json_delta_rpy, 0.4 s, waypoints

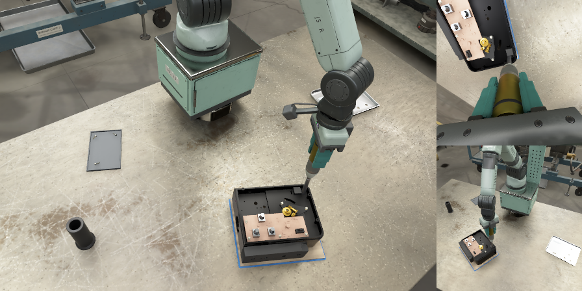R 461 -6 221, 8 2 -100, -84 54 -5, 33. Camera 662 -489 829, -46 40 -80, 57 82 8

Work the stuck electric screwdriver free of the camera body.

{"arm": {"position": {"x": -0.9, "y": 0.5, "z": 0.1}, "rotation": {"roll": 0.4, "pitch": 0.6, "yaw": 0.0}, "grip": 0.00}}
